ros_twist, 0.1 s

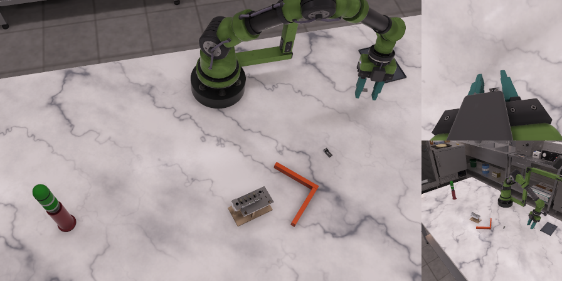R 142 426 38, 24 -9 -97, -34 -94 0, 39. Camera 816 -187 1096, -49 10 -86, 20 98 0

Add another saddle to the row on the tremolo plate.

twist: {linear: {x: -0.024, y: 0.015, z: 0.001}, angular: {x: 0.05, y: 0.26, z: 0.00}}
gripper: {position: 0.039}
